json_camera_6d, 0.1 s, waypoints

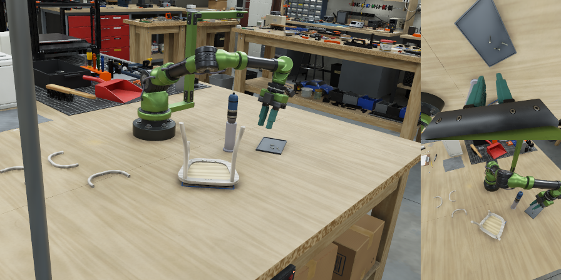R 203 -59 1556, -27 94 20, 75 34 -57, 25. Camera 596, 6 -93 -36
{"arm": {"position": [0.203, -0.059, 1.556], "rotation": [0.606, 0.005, 0.796, 0.747, 0.340, -0.571], "gripper": 0.025}}

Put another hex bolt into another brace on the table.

{"arm": {"position": [0.229, -0.023, 1.603], "rotation": [0.752, 0.002, 0.659, 0.622, 0.328, -0.711], "gripper": 0.025}}
